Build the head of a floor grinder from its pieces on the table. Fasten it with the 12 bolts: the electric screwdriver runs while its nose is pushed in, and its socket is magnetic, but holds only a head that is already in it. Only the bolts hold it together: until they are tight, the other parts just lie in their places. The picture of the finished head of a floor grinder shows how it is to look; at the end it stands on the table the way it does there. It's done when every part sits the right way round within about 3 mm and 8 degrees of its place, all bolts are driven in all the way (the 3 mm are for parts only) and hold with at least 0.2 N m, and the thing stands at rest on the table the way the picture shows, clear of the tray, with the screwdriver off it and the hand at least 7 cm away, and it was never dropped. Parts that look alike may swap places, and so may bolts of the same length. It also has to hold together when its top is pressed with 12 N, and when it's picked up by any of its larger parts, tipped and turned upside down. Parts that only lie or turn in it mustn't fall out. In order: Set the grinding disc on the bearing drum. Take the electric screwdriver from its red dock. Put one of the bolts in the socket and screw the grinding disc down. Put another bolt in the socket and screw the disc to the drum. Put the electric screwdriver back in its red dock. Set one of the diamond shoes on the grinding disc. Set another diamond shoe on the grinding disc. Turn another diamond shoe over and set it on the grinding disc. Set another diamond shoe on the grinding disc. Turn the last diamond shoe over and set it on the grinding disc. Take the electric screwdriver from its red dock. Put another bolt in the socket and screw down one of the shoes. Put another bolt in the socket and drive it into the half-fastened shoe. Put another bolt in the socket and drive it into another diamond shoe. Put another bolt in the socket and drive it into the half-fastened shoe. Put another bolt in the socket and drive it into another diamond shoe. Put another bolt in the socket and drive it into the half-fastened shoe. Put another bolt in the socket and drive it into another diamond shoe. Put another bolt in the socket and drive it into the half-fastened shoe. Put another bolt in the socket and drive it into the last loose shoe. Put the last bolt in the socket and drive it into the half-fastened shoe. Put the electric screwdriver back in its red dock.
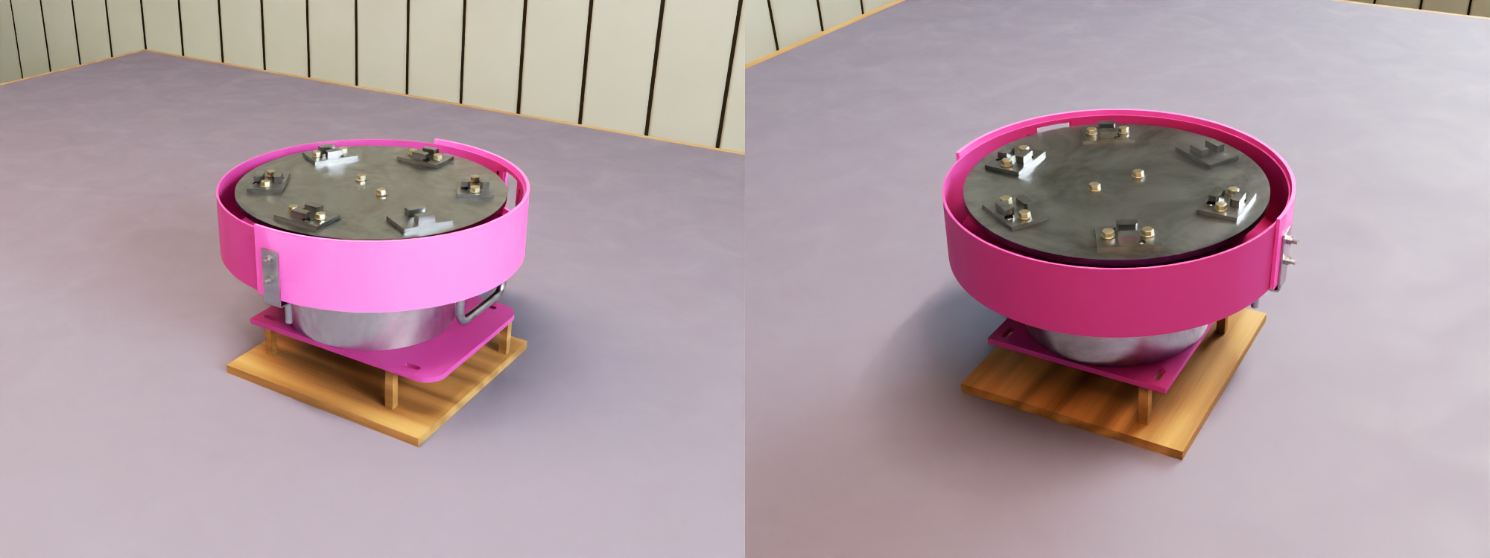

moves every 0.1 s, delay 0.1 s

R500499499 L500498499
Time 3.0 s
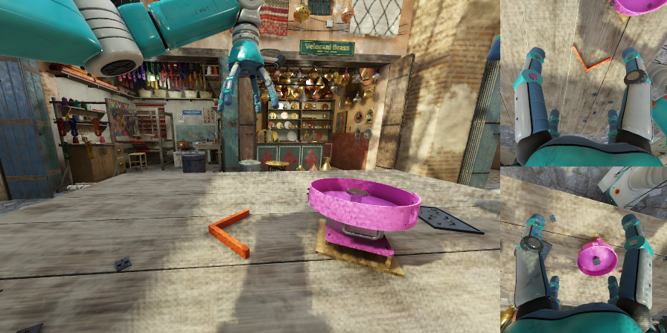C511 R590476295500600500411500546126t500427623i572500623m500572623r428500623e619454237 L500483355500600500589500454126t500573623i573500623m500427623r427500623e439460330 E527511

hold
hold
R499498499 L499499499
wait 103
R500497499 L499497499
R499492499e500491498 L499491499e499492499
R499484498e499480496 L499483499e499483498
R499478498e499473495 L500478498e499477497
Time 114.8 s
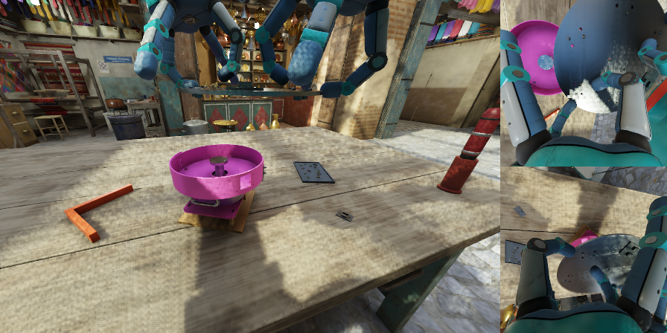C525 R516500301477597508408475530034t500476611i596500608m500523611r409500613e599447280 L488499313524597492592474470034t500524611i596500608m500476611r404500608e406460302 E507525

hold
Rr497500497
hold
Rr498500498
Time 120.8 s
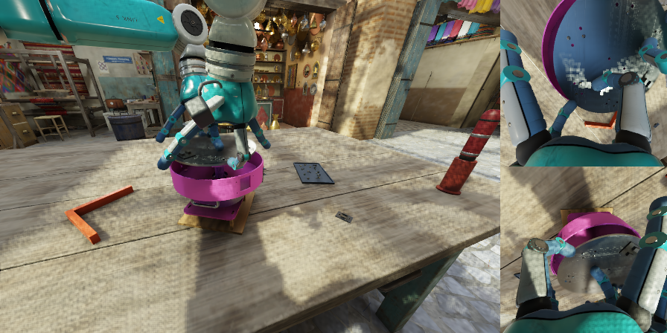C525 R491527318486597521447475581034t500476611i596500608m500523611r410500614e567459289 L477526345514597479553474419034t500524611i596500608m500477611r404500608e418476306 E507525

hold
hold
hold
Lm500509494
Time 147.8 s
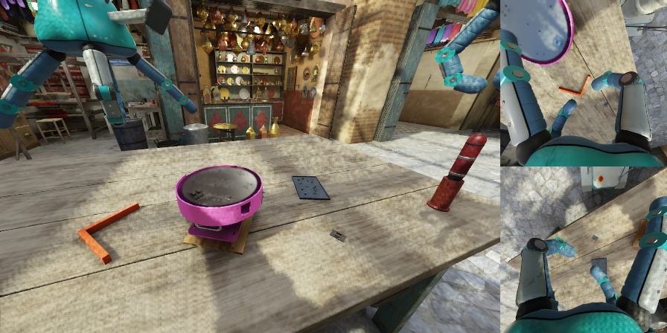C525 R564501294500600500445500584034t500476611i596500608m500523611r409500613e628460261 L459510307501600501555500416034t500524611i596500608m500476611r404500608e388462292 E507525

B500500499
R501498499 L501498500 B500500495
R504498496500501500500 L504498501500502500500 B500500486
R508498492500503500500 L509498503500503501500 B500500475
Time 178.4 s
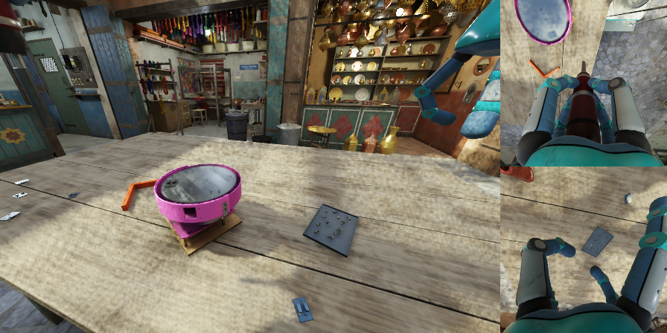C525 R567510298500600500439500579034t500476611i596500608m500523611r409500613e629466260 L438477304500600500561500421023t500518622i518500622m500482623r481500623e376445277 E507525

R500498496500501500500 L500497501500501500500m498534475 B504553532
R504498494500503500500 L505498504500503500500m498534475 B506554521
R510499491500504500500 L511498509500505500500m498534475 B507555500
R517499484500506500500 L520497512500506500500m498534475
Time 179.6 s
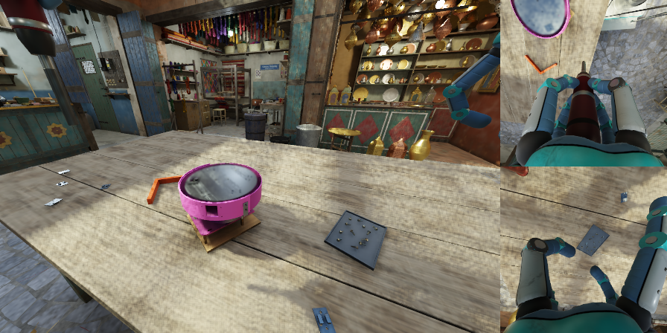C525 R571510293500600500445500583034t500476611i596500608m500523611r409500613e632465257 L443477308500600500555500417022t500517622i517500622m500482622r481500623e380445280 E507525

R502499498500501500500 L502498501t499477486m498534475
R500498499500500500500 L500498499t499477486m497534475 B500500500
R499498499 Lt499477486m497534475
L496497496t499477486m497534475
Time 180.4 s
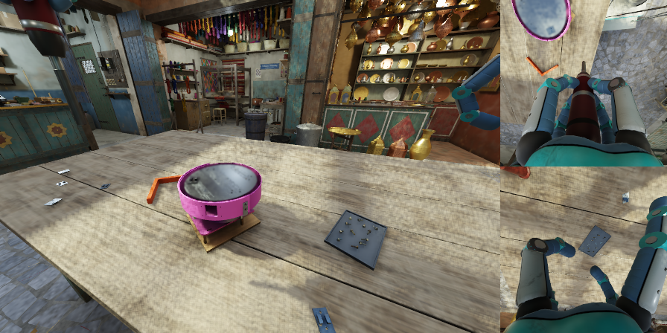C525 R572510292500600500446500584034t500476611i596500608m500523611r409500613e633465254 L444477309500600500554500416022t500517622i517500622m500482622r481500623e381445281 E507525

R498498501500499500500 L497497497m497534475
L499498499500499500500m497534475
R500499500 Lm497534475
Lm497534475
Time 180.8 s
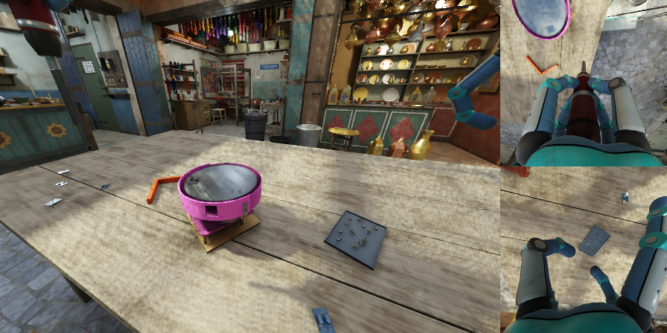C525 R572510293500600500445500584034t500476611i596500608m500523611r409500613e633465255 L443477309500600500555500416022t500517622i517500622m500482623r481500623e380445281 E507525

Lt499477487m497534475
Lt499477487m497534475
Lt499477487m497534475
Lm497534475
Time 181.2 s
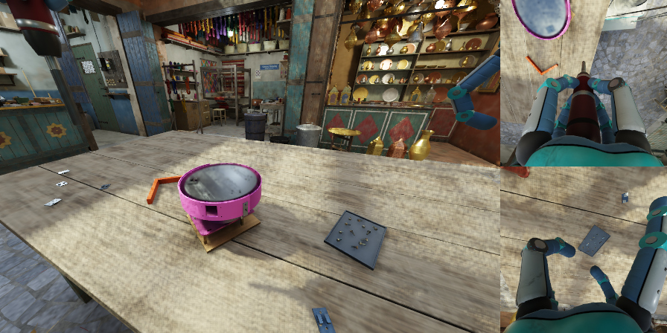C525 R572510293500600500445500584034t500476611i596500608m500523611r409500613e633465256 L443477309500600500555500417022t500517623i517500622m500482623r481500623e380445281 E507525

Lt499477486m497534475
Lt499477486m497534475
Lt499477486m497534475
Lt499477486m497534475
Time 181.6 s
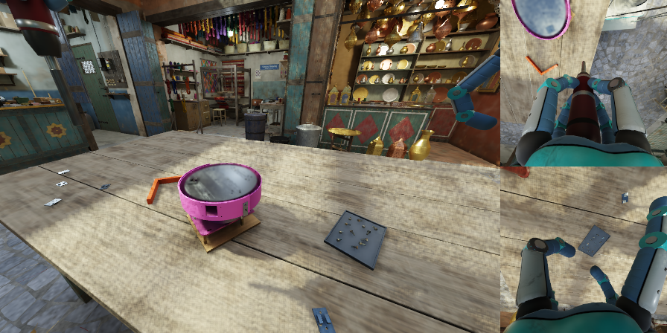C525 R572510293500600500445500584034t500476611i596500608m500523611r409500613e633465256 L443477309500600500555500417022t500517623i517500622m500482623r481500623e380445281 E507525

Lt499477486m497534475
Lt499477486m497534475
Lt499477486m497534475
Lt499477486m497534475
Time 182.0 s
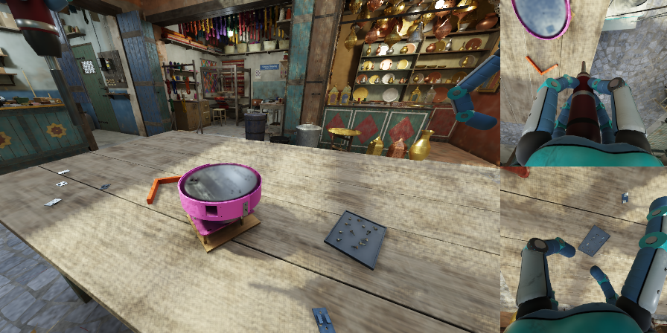C525 R572510293500600500445500584034t500476611i596500608m500523611r409500613e633465256 L443477309500600500555500417022t500517623i517500622m500482623r481500623e380445281 E507525

Lt499477486m497534475
Lt499477486m497534475
Lt499477486m497534475
Lt499477486m497534475
Lt499477486m497534475
Lt499477486m497534475
Lt499477486m497534475
Lt499477486m497534475
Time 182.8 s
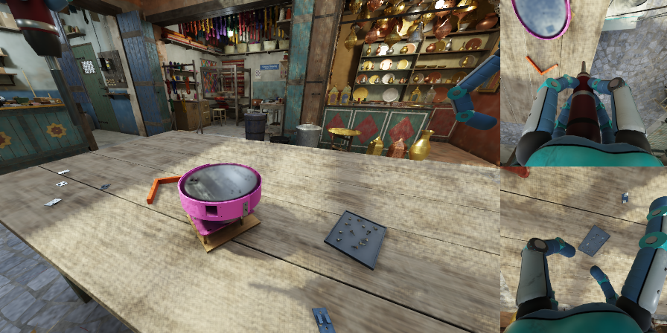C525 R572510293500600500445500584034t500476611i596500608m500523611r409500613e633465256 L443477309500600500555500417022t500517623i517500622m500482623r481500623e380445281 E507525

Lm497534475
Lt499477486m497534474
Lt499477486m497534474
Lt499477486i466500474m497534475
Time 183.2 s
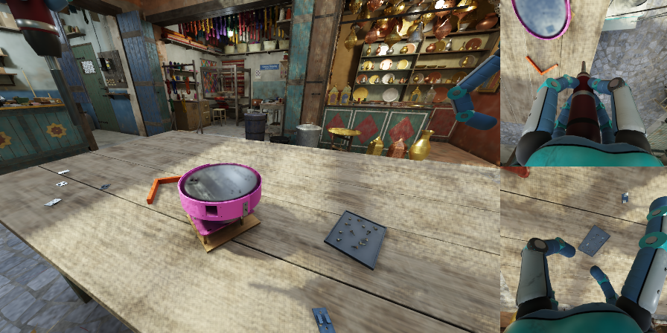C525 R572510293500600500445500584034t500476611i596500608m500523611r409500613e633465256 L443477309500600500555500417022t500517623i517500622m500482622r481500623e380445281 E507525

Lt499477486m497534475
Lt499477486m497534475r535500473
R500498500 Lt499477486m497534475
R499498501500498500500 Lt499477486m497534475
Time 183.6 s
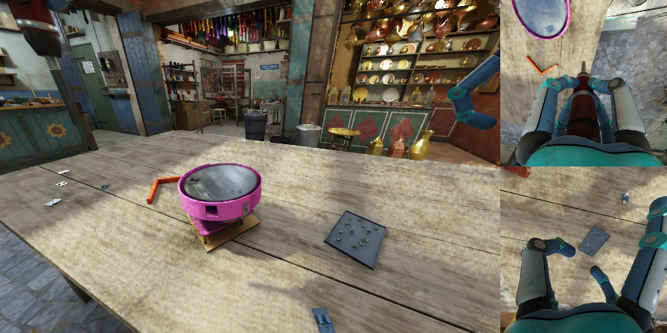C525 R572510293500600500445500584034t500476611i596500608m500523611r409500613e633465256 L443477309500600500555500417022t500517623i517500622m500482622r481500623e380445281 E507525

R498499504500496499500t500501500m500499500r495500496 Lt499477486m497534475
R495506511499491499500m500500501 Lt499477486m497534475
R492516519498487498500m500499500 Lt499477486m497534475
R489527526497482498500t500503499i500500501m500496498r498500498 Lt499477486m497534475
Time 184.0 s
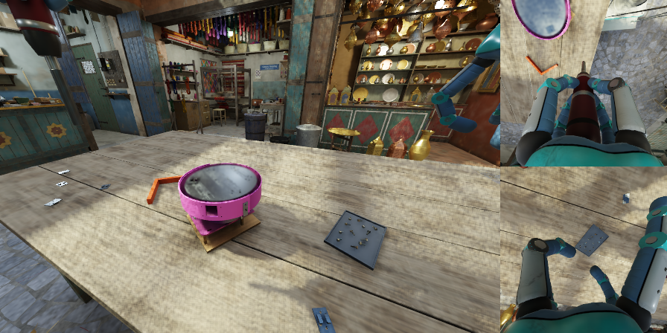C525 R570513297501600498437502578033t500477611i596500608m500523611r406500610e631467258 L443477309500600500555500417022t500517623i518500622m500482622r481500623e380445281 E507525

R487535529496479498500t500504498i497500503m500493496r503500502 Lt499477486m497534475
R487539530496478498500t500505498i495500504m500492496r506500505 Lt499477486m497534475
R488540530496478498500i495500504m500495498r507500505 Lt499477486m497534475
R489539530496478498500t500504499i495500504m500496499r505500503 Lt499477486m497534475
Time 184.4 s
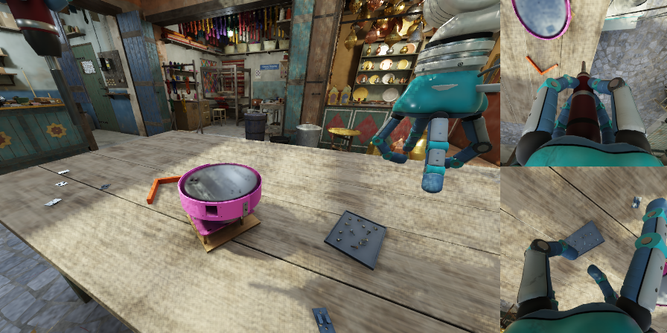C525 R565529310506600493416509554022t500481609i593500611m500516608r410500614e621476269 L443477309500600500555500417022t500517623i518500622m500482622r481500623e380445281 E507525

R489538529496478499500t500501500i495500504m500499501r503500502 Lt499477486m497534475
R488538528496478499500t500498503i505500496m500505504r491500493 Lt499477486m497534475
R487539527496478499500t500498502m500503503r487500490 Lt499477486m497534475
R488536526496480500500t500498502m500504503 Lt499477486m497534475
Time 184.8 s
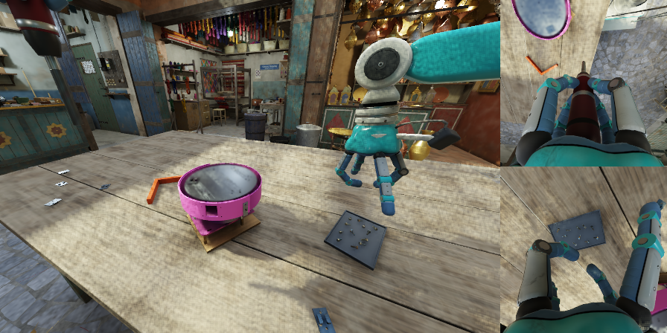C525 R560547323511599488403514522021t500482610i591500613m500517609r413500616e607485278 L443477309500600500555500417022t500517623i518500622m500482622r481500623e380445281 E507525

R491530524496483500500 Lt499477486m497534475
R494521518498487500500 Lt499477486m497534475
R496512511499492500500 Lt499477486m497534475
Lt499477486m497534475
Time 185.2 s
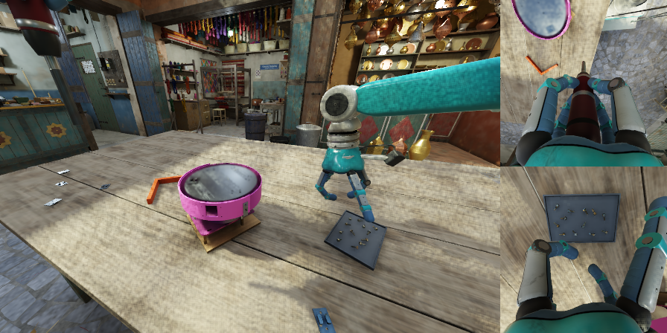C525 R556560332514598485401514498025t500481611i596500609m500519611r404500609e592491283 L443477309500600500555500417022t500517623i518500622m500482622r481500623e380445281 E507525

R499500500 Lt499477486m497534475
L500498499t499477486m497534475
Lt499477486m497534475
Lt499477486m497534475
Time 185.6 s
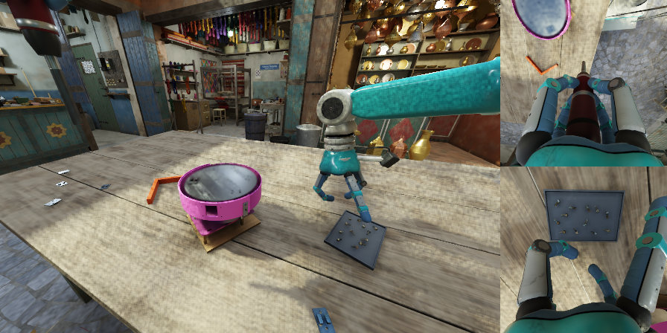C525 R556561333515598485401514497025t500481611i596500609m500519611r404500608e590492283 L443477309500600500555500417022t500517623i518500622m500482622r481500623e380445281 E507525

Lt499477486m497534475
Lt499477486m497534475
Lt499477486m497534475
Lt499477486m497534475
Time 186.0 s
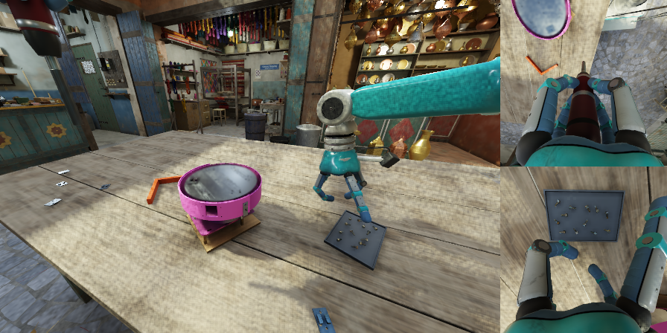C525 R556561333515598485401514497025t500481611i596500609m500519611r404500608e590492283 L443477309500600500555500417022t500517623i518500622m500482622r481500623e380445281 E507525

Lt499477486m497534475
Lt499477486m497534475
Lt499477486m497534475
Lt499477486m497534475
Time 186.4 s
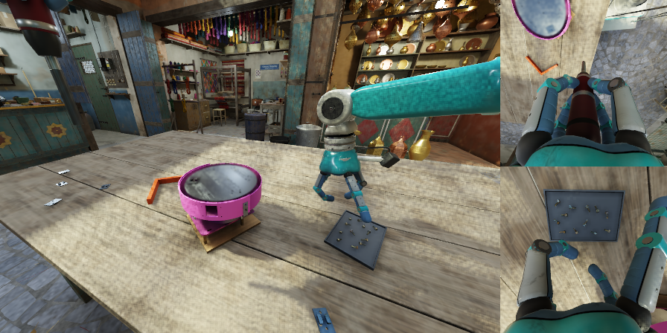C525 R556561333515598485401514497025t500481611i596500609m500519611r404500608e590492283 L443477309500600500555500417022t500517623i518500622m500482622r481500623e380445281 E507525

Lt499477486m497534475
Lt499477486m497534475
Lt499477486m497534475
Lt499477486m497534475
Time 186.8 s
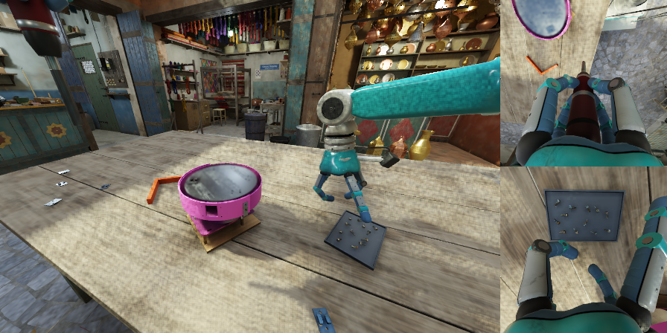C525 R556561333515598485401514497025t500481611i596500609m500519611r404500608e590492283 L443477309500600500555500417022t500517623i518500622m500482622r481500623e380445281 E507525

Lt499477486m497534475
Lt499477486m497534475
Lt499477486m497534475
Lt499477486m497534475
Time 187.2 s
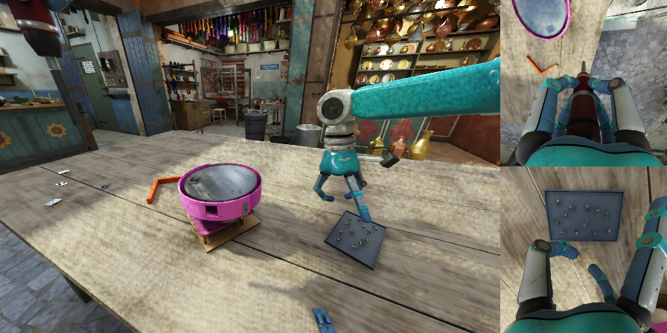C525 R556561333515598485401514497025t500481611i596500609m500519611r404500608e590492283 L443477309500600500555500417022t500517623i518500622m500482622r481500623e380445281 E507525

Lt499477486m497534475
Lt499477486m497534475
Lt499477486i466499474m497534475
Lt499477486i466499474m497534475
